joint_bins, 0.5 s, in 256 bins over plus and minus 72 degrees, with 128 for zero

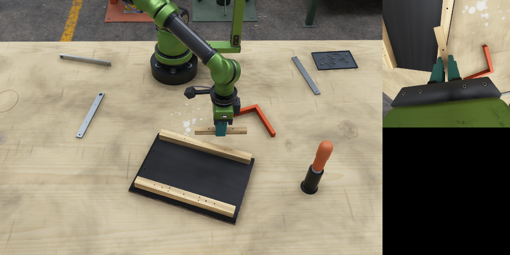R joints 30 40 68 106 -63 75 -57, 376 141 110, 0 0 -100, -100 -1 0, 13. Camera 1101 52 983, -64 1 -77, 1 100 0

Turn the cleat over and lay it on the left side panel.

159 135 133 129 118 131 36 0
